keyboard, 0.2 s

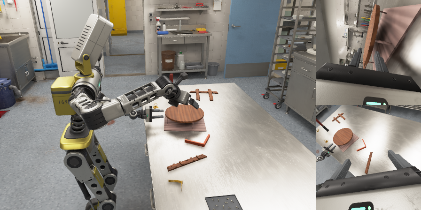R 120 492 1077, 48 64 60, 78 0 -63, 110. L 17 851 1681, 99 4 11, -4 100 0, 37. Base. Camera 926, -1 42 91, 100 1 0

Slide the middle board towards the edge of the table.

L> d14 f4 w2
